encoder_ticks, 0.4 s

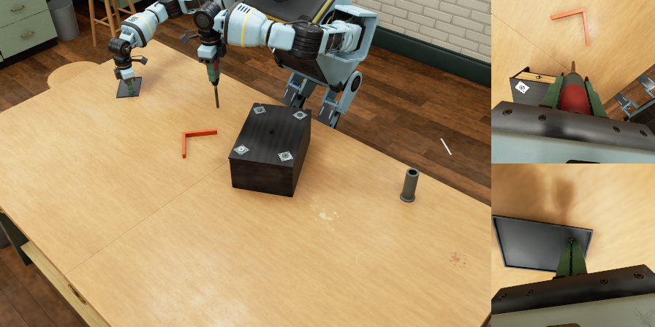R joints 105 62 -87 73 -94 78 -150, 549 -507 15, 0 0 -100, 34 94 0, 2. L joints 142 14 -90 80 -70 99 2, 522 40 303, 0 1 -100, -90 -43 -1, 36. Torso joints 361. Base. Camera 1449 1183 1210, -50 -55 -67, -70 71 -6
3248,2757,1060,2874,984,2938,346,2,3665,2211,1023,2957,1249,3173,2075,36,361,0,0,2048

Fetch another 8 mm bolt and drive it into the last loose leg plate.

3267,2766,1079,2906,1010,2973,386,0,3666,2211,1023,2956,1250,3174,2075,1,361,0,0,2048
